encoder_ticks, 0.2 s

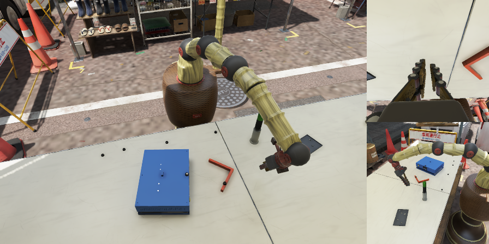R joints -13 63 15 35 6 92 11, 717 184 76, -44 0 -90, 1 -100 0, 11. Torso joints 181. Base. Camera 1221 -276 961, -70 13 -70, 22 98 -4
1902,2769,2220,2442,2113,3095,2175,11,181,0,0,2048

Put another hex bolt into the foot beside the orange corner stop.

1837,2727,2249,2476,2075,3034,2102,11,181,0,0,2048
